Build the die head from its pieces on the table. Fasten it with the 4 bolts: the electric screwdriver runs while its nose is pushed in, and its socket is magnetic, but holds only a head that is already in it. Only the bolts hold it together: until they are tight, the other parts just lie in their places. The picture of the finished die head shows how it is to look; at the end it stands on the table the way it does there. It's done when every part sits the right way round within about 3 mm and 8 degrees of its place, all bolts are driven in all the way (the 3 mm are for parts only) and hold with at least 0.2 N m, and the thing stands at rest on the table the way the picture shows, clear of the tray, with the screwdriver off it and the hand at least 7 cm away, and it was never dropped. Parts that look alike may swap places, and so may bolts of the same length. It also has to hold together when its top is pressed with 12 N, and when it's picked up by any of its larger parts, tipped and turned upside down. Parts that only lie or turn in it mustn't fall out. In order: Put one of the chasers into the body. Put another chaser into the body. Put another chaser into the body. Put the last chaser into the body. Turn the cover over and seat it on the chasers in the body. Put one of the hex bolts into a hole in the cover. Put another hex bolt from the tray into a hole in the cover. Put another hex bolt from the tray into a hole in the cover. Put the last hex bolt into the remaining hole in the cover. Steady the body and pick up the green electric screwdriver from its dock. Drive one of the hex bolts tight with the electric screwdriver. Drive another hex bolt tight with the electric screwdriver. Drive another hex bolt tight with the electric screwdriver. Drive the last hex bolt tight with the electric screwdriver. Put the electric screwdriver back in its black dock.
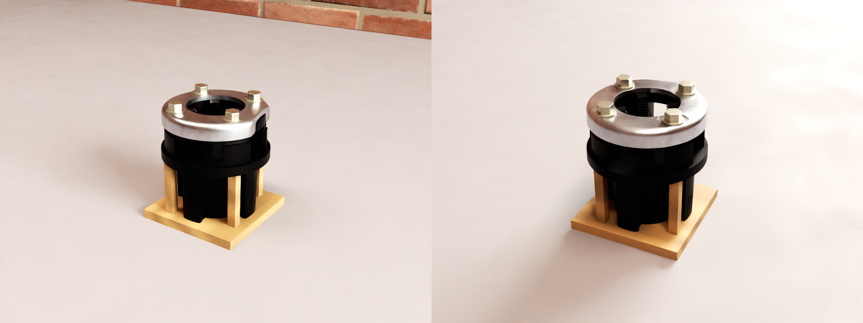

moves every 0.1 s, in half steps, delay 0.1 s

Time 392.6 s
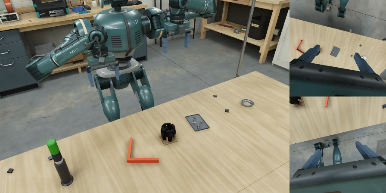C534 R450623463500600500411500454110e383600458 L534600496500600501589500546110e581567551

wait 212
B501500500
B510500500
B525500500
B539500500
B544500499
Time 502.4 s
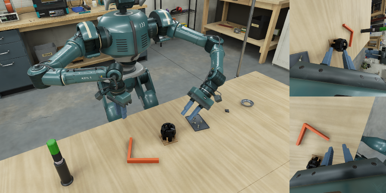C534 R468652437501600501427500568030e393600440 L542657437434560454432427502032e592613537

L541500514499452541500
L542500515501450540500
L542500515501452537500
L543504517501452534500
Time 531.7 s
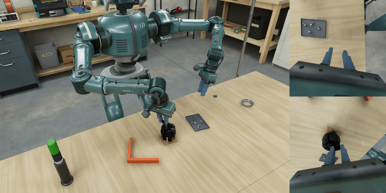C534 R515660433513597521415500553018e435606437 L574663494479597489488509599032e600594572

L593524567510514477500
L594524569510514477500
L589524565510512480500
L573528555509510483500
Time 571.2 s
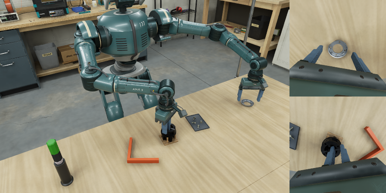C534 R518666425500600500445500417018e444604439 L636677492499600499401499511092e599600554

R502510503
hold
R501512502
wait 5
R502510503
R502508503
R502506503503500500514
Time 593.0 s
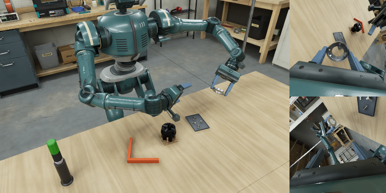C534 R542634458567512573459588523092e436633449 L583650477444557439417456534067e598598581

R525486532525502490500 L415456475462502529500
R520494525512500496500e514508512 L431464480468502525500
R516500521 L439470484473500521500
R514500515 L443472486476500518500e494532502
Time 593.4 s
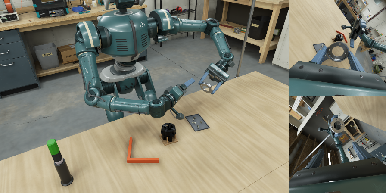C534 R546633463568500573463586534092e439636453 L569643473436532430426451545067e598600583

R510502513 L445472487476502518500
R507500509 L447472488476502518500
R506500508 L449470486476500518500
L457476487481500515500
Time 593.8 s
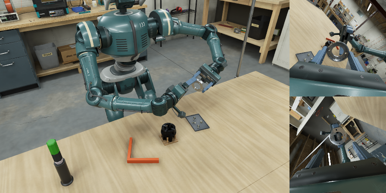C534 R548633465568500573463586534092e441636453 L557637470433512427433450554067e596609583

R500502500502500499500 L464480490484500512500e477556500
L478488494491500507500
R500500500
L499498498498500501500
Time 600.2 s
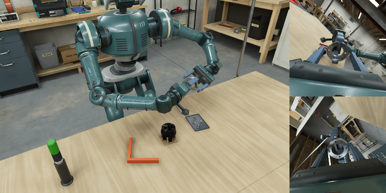C534 R551633468568502573462586533067e443636454 L552633470433499426436450559082e591620585

R463522453446494509500 L555500538500500500460e487498535
R462528451429490512500 L577500531500500500460e488504524
R462532451425486515500 L591502516500500500460e487526503
R461532449427482516500 L582502502500500500460e487536487
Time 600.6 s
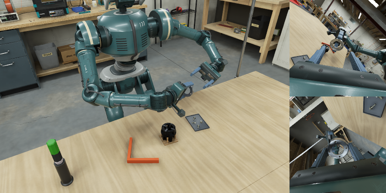C534 R543638459563535569456589496067e438624445 L565633476433500426436450559067e589622590

R460530448429478517500 L560500496500500500468e491530482
R460528448431472518500 L533498497
R458526446432468523500
R457524445434466526500
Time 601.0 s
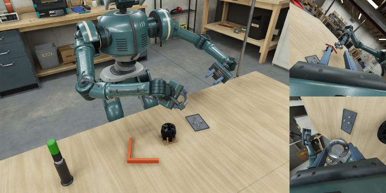C534 R536643449548569554451572451067e437614440 L575633476433499426436450559035e588626587

R457524445438464528500e520438490
R456522443440460531500
R457520445443460534500
R463520453453464531500
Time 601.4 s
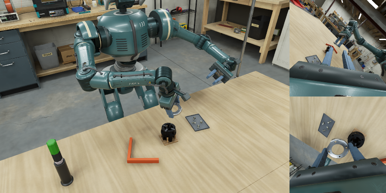C534 R527648438520595524459531414067e441602438 L575633476433500426436450559030e588626587

R472522464468474525500
R484518479482486516500
R494508492492494506500
R500500500498498501500
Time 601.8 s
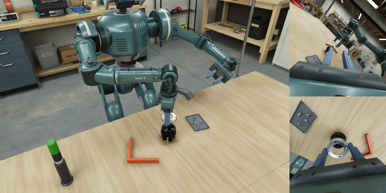C534 R521653430500600501474501403067e446597438 L575633476433500426436450559030e588626587

hold
hold
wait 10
R500500500
R499506498502500499500
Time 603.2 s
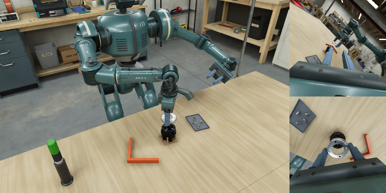C534 R521653430499600501475500403067e446597439 L575633476433500426436450559030e588626587

R499512498506500498500
R498520497512500496500
R499528496519500495500
R498532494521500494500
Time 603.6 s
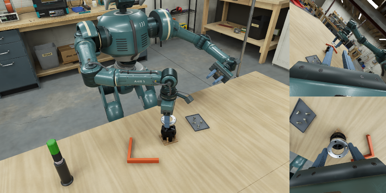C534 R520657429501600509475509403067e445600439 L575633476433500426436450559030e588626587

R499532496519500495500
R499524496515502496500
R500516497510500497500
R500508497
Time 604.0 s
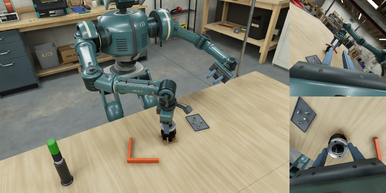C534 R520662428504598520475520405067e445604439 L576633476433500426436450559030e588626587

R500504500502500499500
hold
hold
R500498500
hold
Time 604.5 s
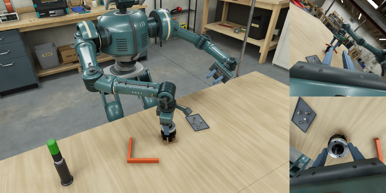C534 R520662428505598521476522405067e445605440 L576633476433500426436450559030e588626587

R500500500
R500504500
R501506502498500501500
R501508502
R501508502
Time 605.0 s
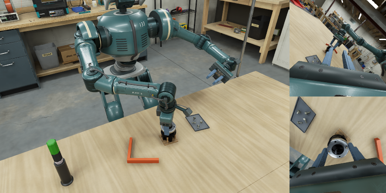C534 R520663428505598520475521405067e446605440 L575633476433500426436450559030e588626587

hold
R500502503
R501500504
R502500506
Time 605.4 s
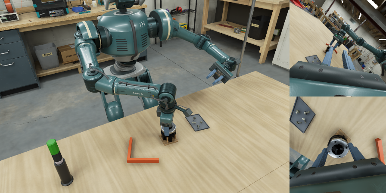C534 R520664429505598520476521405067e446606440 L575633476433500426436450559030e588626587

R502500506
R502500506
R501500504498500501500
R501500504496500501500
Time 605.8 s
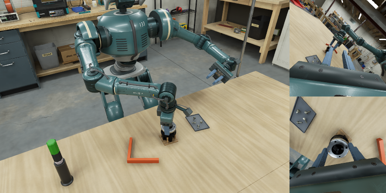C534 R521665430504598519475520405067e446606440 L575633476433500426436450559030e588626587

R501502504491500502500
R501502504490500503500
R501502504490500503500e503488498
R501504504490498503500
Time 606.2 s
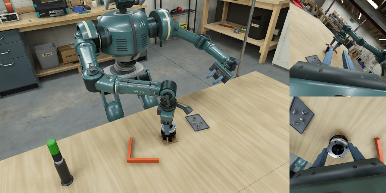C534 R521665430503599513475513404067e446606440 L575633476433500426436450559030e588626587

R501504504490498503500
R501504504490500503500
R501504504490500503500
R501504504491500502500
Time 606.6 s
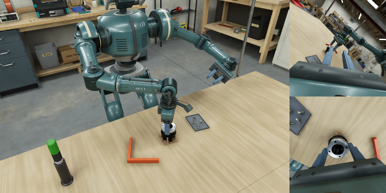C534 R521666430501600504475504403067e446604440 L575633476433500426436450559030e588626587

R501504504494500502500
R500504503
R500504503
R500504500
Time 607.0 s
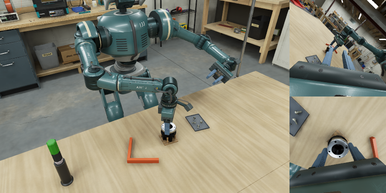C534 R521666430499600500475500403067e447603440 L576633476433500426436450559030e588626587

R500504500
hold
hold
hold
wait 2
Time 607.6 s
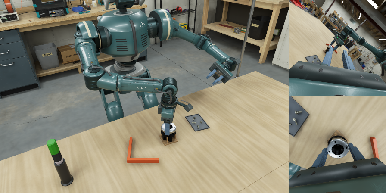C534 R521667430500600500475500403067e447603440 L575633476433500426436450559030e588626587

hold
R500502500500498500514
R500500500500498500512
R499498498
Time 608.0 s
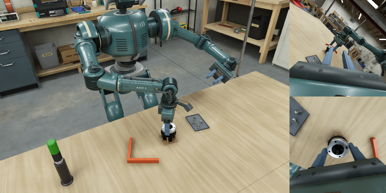C534 R521667430500600500475500403074e447604440 L575633476433500426436450559030e588626587

R499494498
R500488500
R500482500
R500474500
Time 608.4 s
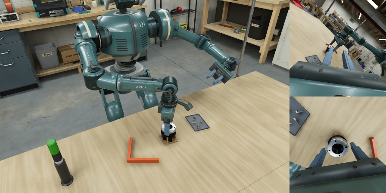C534 R521665430500600500475500403079e446603439 L576633476433500426436450559030e588626587

R500470500
R500470500
R500476500
R500484500
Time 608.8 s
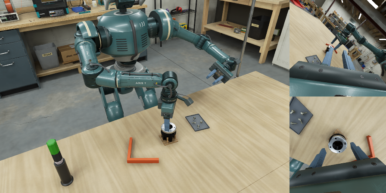C534 R521659430500600500475500403079e446600439 L575633476433500426436450559030e588626587

hold
hold
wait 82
L500500500500500500514
R495492491500506497500 L499504498498502491500e495510496
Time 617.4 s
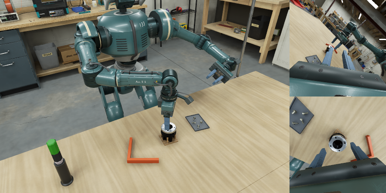C534 R521658430500600500475500403079e446600439 L575633476433500426436450559030e588626587

R490484480502512493460 L495510496494502476500e492514496
R477498457508526484460 L488520494490504455500
R465524436513542475460 L483528491484508434500
R454540422518550468464 L483532488481514423500
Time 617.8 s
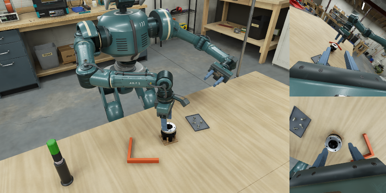C534 R517657424508600503463506407061e441600437 L574636475432511427428469562044e587627587

R455540419521550468500 L483534488482520421500
R464532434517540477500 L484534489484526421500
R477522457512526483500 L484534489486530423500
R488512479505514491500e482504499 L485534491485536425500
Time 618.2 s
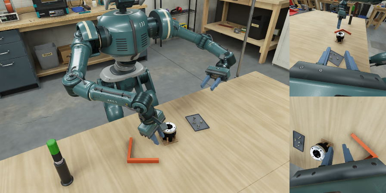C534 R509664409529595510439527426030e426608437 L570643472436540435436519575044e590624583

R495504491 L487532490488540429500
L487532490489546430500
L487532490491550433500
L487532493494554436500
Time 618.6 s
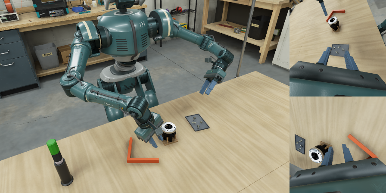C534 R508665407532594510437529429030e424608437 L567651470447569450488552585044e592623572

L488530494495556441500
L488528494498560446500
L488528494502564448500
L488528494505566451500
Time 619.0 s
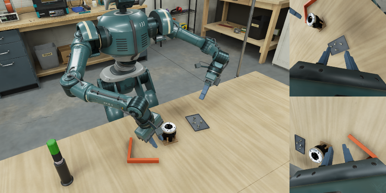C534 R508665407532594510437529428030e424608437 L564657469462587469546547576044e592624560

L488528494508568455500
L488526494512570460500
L488524494515574463500
R500500500502500499500 L488524494518574468500
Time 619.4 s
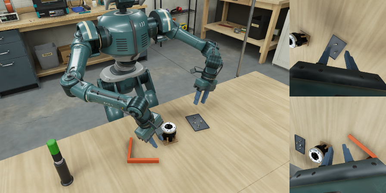C534 R508665407532594510437529428030e424608437 L561662468480598491588522542044e590623545

L488524494521576471500
L488524494524576476500
L488524494528574481500e478472429
L492528496523560487500
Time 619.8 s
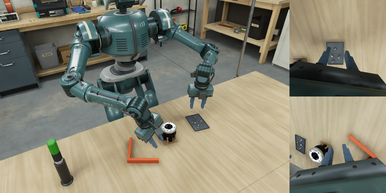C534 R508665407532594511437530429030e424608437 L558667467497599512600503497044e586622533

L496532498517540492500e485486464
L497534500510522497500
L499528498
L499520498
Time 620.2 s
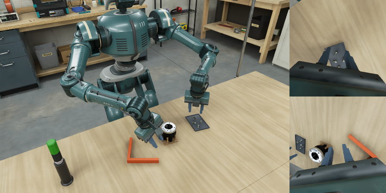C534 R508665407532594511437530429030e424608437 L558674466507597522596500471044e582619524

L500508500
hold
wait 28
L500500500500502500470
L500502500500506500500
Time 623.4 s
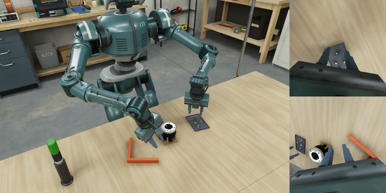C534 R508665407532594511437530429030e424608437 L558675466507597522596500472044e582619524

L502506499500510500500
L502508496500518500500
L502510496500526500500
L502510499500526500500
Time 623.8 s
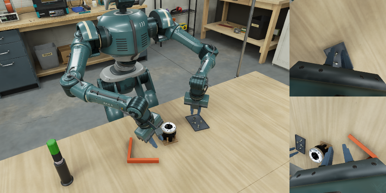C534 R508665407532594511437530429030e424608437 L558676466508597522593500464017e582619524

L502510499500522500500
L502510499
L500510500500504500500
L498510501500502500500
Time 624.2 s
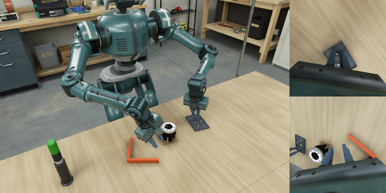C534 R508665407532594511437530429030e424608437 L558679466511597520587500451014e582620524

L500510500
L500510500
L500510500
L500510500
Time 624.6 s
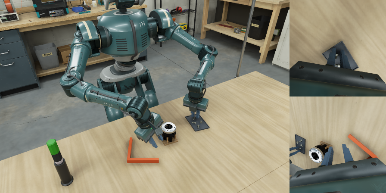C534 R508665407532594511437530429030e424608437 L558681466512597520586500450014e582620524

L500510500
L500500500
hold
hold
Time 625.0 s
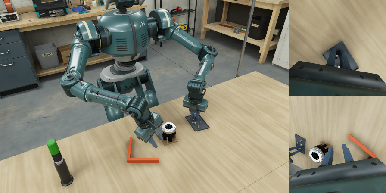C534 R508665407532594511437530429030e424608437 L558681466512597520586500450014e581621524

hold
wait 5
L502500499500500500495
hold
hold
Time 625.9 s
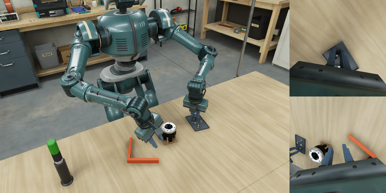C534 R508665407532594511437530429030e424608437 L558681466512597520587500450013e581621524

hold
hold
L497498500
L496498498
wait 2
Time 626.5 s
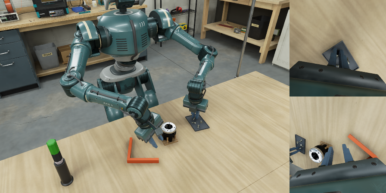C534 R508665407532594511437530429030e424608437 L558681465512597520586500450009e581621524

L502500499500500500495
L500500500500500500495
L500500500
hold
